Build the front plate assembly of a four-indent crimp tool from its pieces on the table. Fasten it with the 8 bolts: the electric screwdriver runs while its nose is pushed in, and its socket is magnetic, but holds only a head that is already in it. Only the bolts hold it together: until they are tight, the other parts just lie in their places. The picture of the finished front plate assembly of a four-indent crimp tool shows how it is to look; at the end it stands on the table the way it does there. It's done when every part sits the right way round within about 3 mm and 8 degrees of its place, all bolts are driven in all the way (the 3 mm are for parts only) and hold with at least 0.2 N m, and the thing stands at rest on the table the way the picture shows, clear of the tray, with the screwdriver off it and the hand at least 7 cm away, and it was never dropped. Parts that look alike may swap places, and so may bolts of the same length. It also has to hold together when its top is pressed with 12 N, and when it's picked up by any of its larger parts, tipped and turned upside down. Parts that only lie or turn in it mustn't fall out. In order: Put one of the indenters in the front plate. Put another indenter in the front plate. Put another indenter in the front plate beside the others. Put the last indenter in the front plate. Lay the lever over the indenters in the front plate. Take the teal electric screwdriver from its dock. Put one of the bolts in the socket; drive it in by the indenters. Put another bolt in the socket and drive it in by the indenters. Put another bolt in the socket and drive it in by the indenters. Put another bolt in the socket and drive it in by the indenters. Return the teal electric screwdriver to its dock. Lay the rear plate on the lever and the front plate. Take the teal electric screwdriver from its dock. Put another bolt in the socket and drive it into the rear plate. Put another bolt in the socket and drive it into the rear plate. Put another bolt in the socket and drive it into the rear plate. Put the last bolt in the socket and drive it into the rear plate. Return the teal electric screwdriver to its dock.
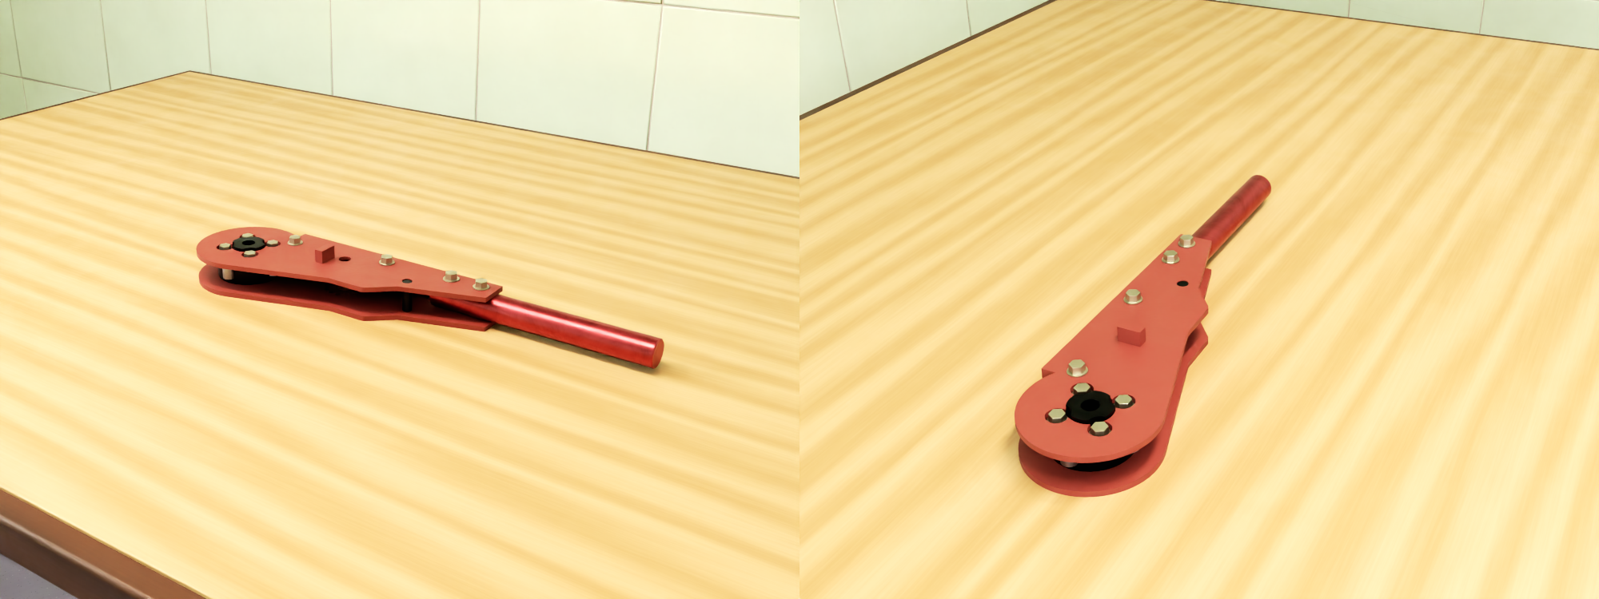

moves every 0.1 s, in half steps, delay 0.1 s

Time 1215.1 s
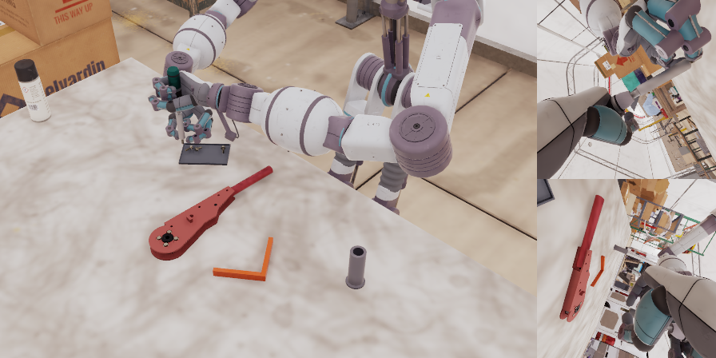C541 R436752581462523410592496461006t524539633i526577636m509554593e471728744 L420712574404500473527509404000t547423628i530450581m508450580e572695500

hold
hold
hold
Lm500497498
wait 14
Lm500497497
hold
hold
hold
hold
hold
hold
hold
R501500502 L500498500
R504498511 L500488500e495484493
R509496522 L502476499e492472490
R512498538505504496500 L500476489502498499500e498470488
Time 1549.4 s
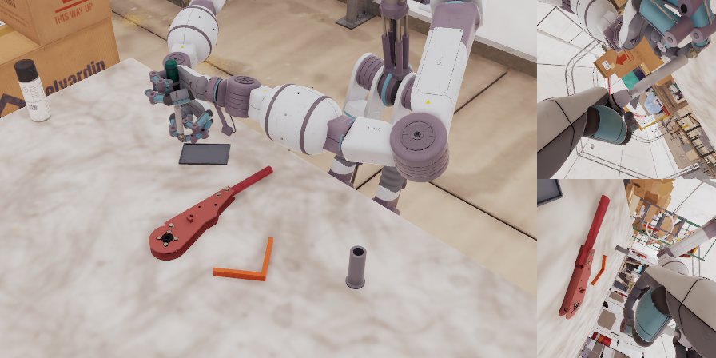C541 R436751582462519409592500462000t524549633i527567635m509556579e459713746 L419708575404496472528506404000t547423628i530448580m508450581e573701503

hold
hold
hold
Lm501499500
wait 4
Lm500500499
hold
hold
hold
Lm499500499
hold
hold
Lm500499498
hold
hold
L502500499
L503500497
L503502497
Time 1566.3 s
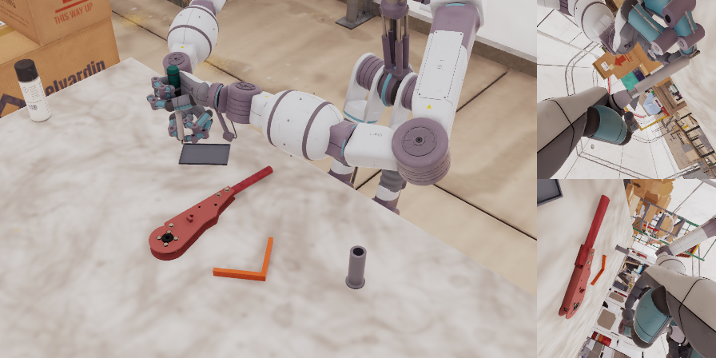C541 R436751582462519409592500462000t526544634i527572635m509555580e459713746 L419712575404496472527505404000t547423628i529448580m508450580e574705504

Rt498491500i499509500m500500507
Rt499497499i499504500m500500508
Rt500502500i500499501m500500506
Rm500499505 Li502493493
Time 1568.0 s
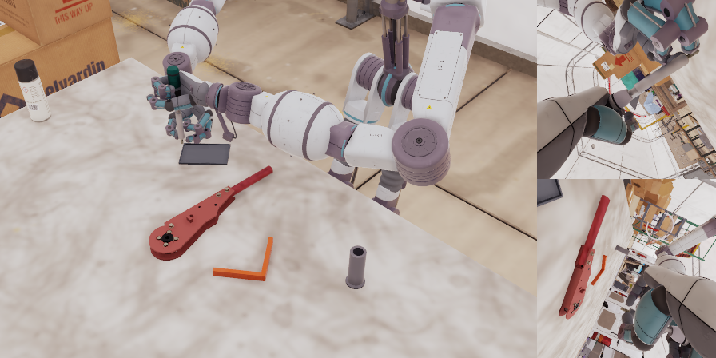C541 R436751582462519409592500462006t524540633i526577635m509555592e459713746 L419711575404496472528506404000t547423628i530448580m507450580e575706505

hold
hold
hold
Lm501500499
Li502493493
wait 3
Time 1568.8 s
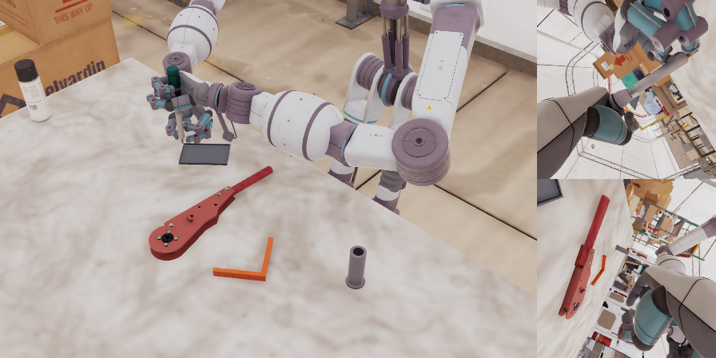C541 R436751582462519409592500462006t524540633i526577635m509555592e459713746 L419711575404496472528506404000t547423628i530448580m508450580e575706505

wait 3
Li500493493
hold
R502498506 L500494500
R509496518 L500480500
R514494527501504497500 L503478492m499499499
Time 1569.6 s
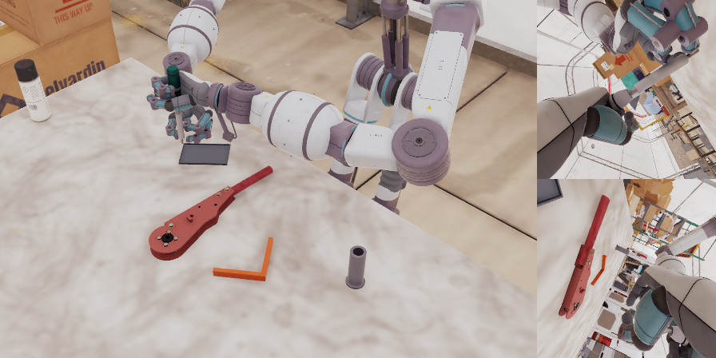C541 R436751582462519409592500462006t524540633i526577635m509555592e460712748 L419711575404496472528506404000t547423628i530448580m508450580e574704504

R516494530508512493500 L510492477
R510498522512520487500 L519524461
R505498507517524483500 L523552442501500497500
R500502494517524483500 L520564441
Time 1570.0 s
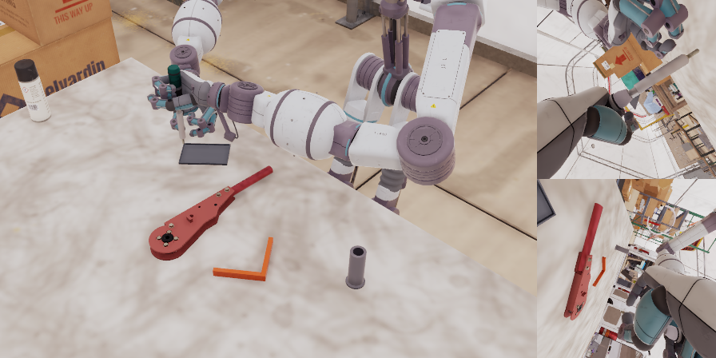C541 R438751588455527415588496453006t524540633i526577635m509555592e457703752 L421712569404496472528506404000t547423628i530448580m507450580e582709504

R495500493513518489500 L514552452
R497502497509512490500 L509538469
R497500499507510491500 L508530476m501500499
R499500496506510493500 L509530479i502493493
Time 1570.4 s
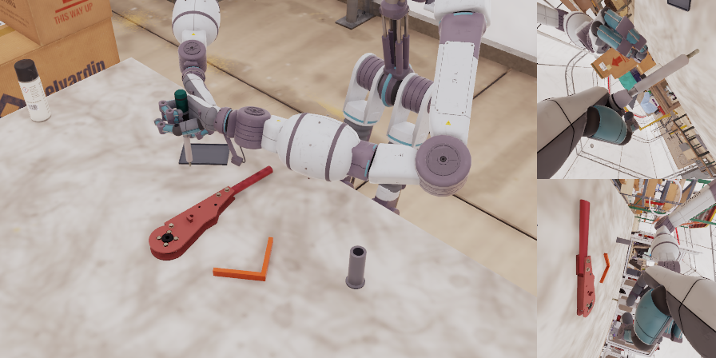C541 R437752587448539424581494442006t524540633i526577635m509555592e448692749 L424722560404496472527506404000t547423628i530448580m507450580e590722511

R499502496508510493500 L510530477
R500502496508512493500 L509530473
R497500497508512493500 L509532473
R499502496508510493500 L509532477501500497500
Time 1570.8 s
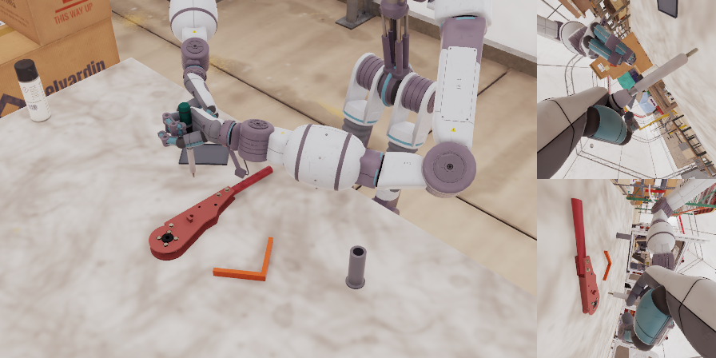C541 R437752586444545430576493435006t524540633i526577635m509555592e441683745 L426728555404496472528506404000t547423628i530448580m508450580e596731518

R497500497508510493500 L509530479
R497500497509512490500i500499500e481480479 L509530477i500493493e518538536
R495504493514520486500t500501499i500498499 L507544485e517548549
R496504491517526483500t500504498i501495498m500500497e476488466 L505552490m499499499e512546549
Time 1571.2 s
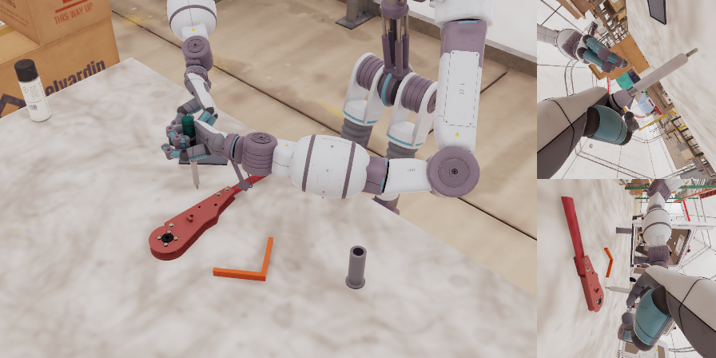C541 R436753586442553438569493428006t524540633i526577635m509555592e437679740 L428735551404497473527506404000t547423628i530448580m508450580e599740526

R493502488518528480500t499500500i500500501m500500501 L502544493e505530536
R494506489519528478500t500499501i500501501 L500536496
R492502490517528478500t500498501 L500516500
R492504490515528477500i500501500
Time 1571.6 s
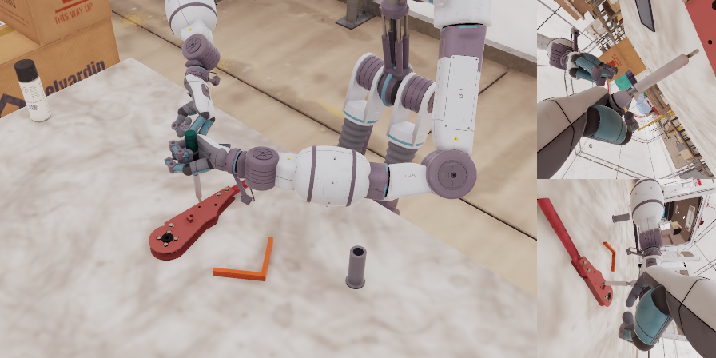C541 R434754585439566455555494417004t524541633i527575635m509555592e433677734 L429743549404497473527506404000t547423628i530448580m507450580e600745532

R492504490512530476500
R489504489512530474500
R491504488509528473500
R489504489507528474500 Lm501499498
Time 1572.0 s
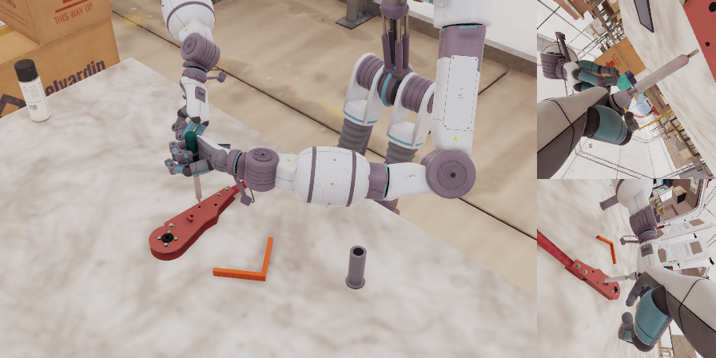C541 R433756583446581477533495406005t524540633i527576635m509555593e429678726 L429744550404497472528506404000t547423628i530448580m507450580e600745533

R489506489505530473500
R488506492503530473500 Li502493493
R489506493501528474500
R489506493500528472500 Lm500500499
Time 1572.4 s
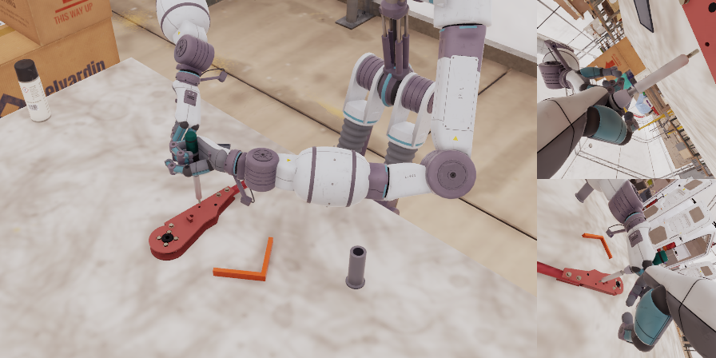C541 R431758582457590488515494401005t524540633i527576635m509555593e428680722 L429744550404497472528506404000t547423628i530448580m508450580e600745533

R487508494500528472500
R486508492500530472500
R486508492501530474500
R489506493501528474500e495500487 Li500493493
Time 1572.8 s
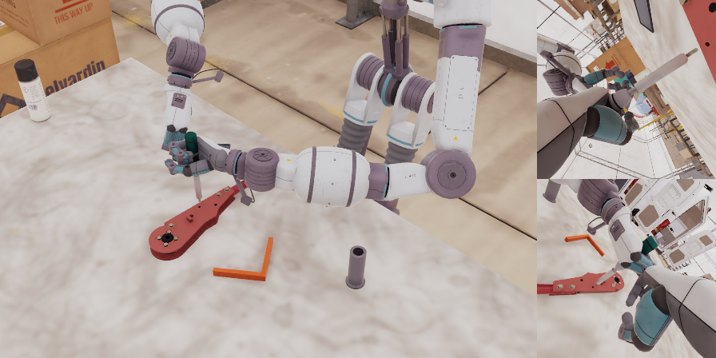C541 R430759581474597495493493400005t524540633i527576635m509555593e428681719 L429744550404497472528506404000t547423628i530448580m508450580e600745533

R487506494501528474500
R487508494499528475500
R490526495500524477500
R492536497500516483500 Lm499499499
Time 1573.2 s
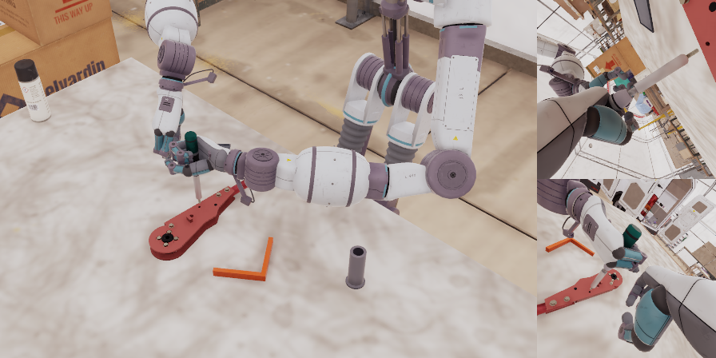C541 R428762580495600499470498405005t524540633i527576635m509555593e427683716 L429744550404497472528506404000t547423628i530448580m508450580e600745533

R497538497499508492500
R497530499499504498500
R501516502
R501506502
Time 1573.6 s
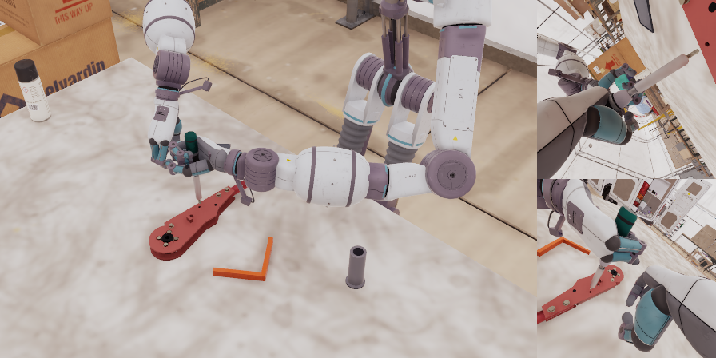C541 R427769579501600500464500407005t524540633i527576635m509555593e428686715 L429744550404497472528506404000t547423628i530448580m507450580e600745533

hold
hold
Lm501499499
hold
Li502493493
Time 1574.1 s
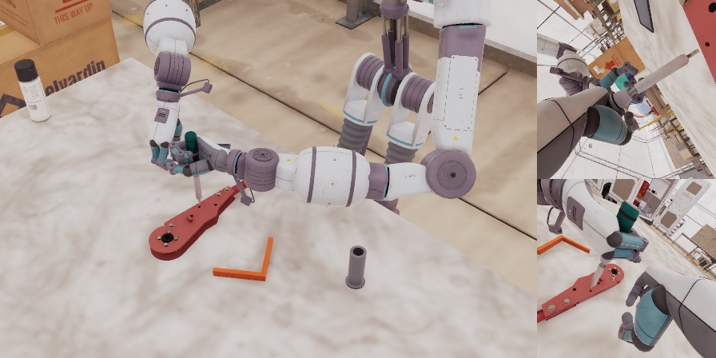C541 R427769579500600500464500407005t524540633i527576635m509555593e428686715 L429744550404497472528506404000t547423628i530448580m508450580e600745533

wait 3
Lm500500499
hold
Li500493493
hold
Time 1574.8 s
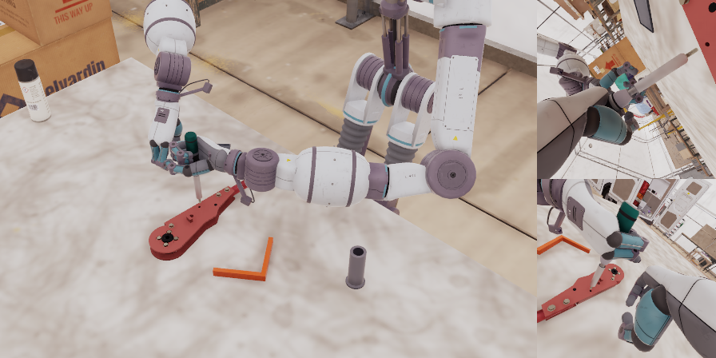C541 R427769579500600500464500407005t524540633i527576635m509555593e428686715 L429744550404497472528506404000t548423628i531448580m508450580e600745533

Lm499499499
hold
hold
hold
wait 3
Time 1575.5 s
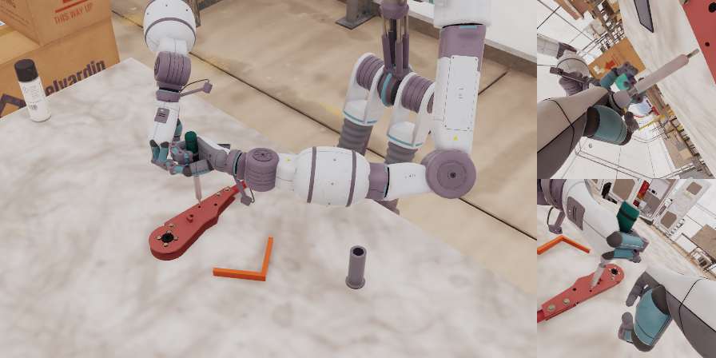C541 R427769579500600500464500407005t524540633i527576635m509555593e428686715 L429744550404497472528506404000t547423628i530448580m508450580e600745533

hold
Lm501500499
hold
hold
Li502493493
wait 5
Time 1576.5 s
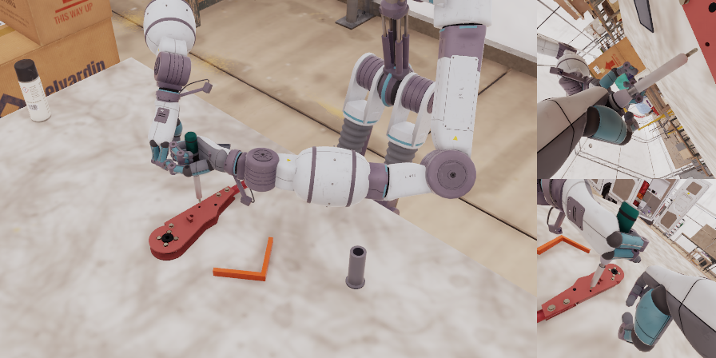C541 R427769579500600500464500407005t524540633i527576635m509555593e428686715 L429744550404497472528506404000t548423628i531448580m508450580e600745533

Li500493493m499499499
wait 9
Lm501499498
hold
hold
hold
hold
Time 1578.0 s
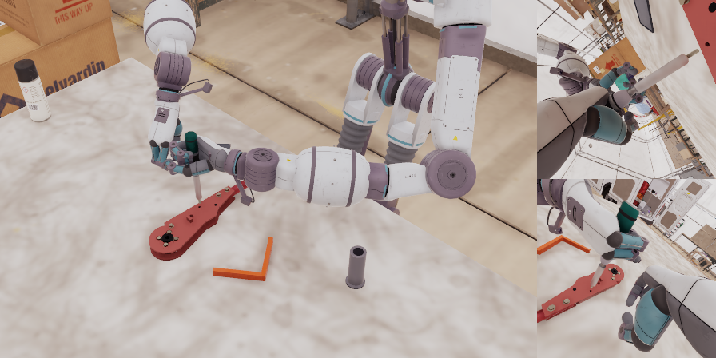C541 R427769579500600500464500407005t524540633i527576635m509555593e428686715 L429744550404497472528506404000t547423628i530448580m508450580e600745533

Lm500500499
hold
Li502493493
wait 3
Lm499499499
hold
Li500493493
hold
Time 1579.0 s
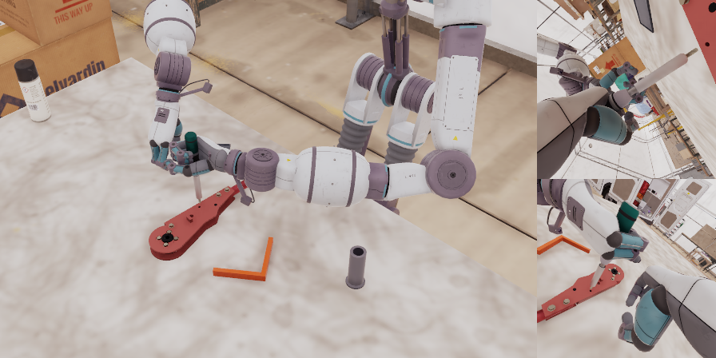C541 R427769579500600500464500407005t524540633i527576635m509555593e428686715 L429744550404497472528506404000t548423628i531448580m507450580e600745533

hold
hold
hold
hold
Lm501499499
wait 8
Lm499500499
hold
hold
Li502493493
hold
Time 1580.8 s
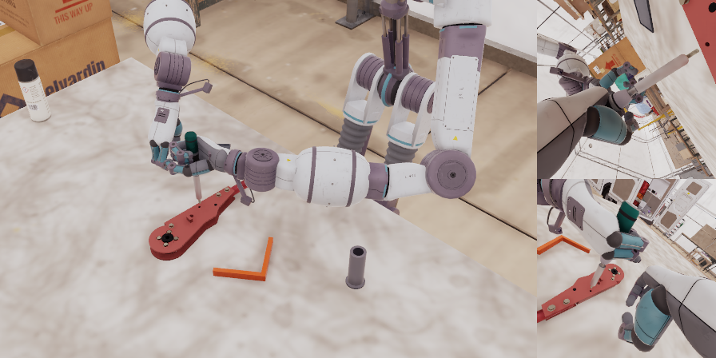C541 R427769579500600500464500407005t524540633i527576635m509555593e428686715 L429744550404497472528506404000t547423628i530448580m507450580e600745533

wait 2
Lm501499499
hold
Li500493493
hold
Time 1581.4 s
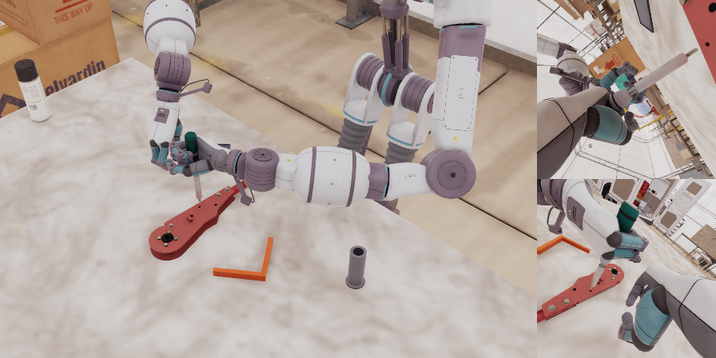C541 R427769579500600500464500407005t524540633i527576635m509555593e428686715 L429744550404497472528506404000t548423628i530448580m508450580e600745533

hold
hold
hold
hold
Lm499500499
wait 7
Lm501499499
hold
hold
hold
Li502493493
L498502501
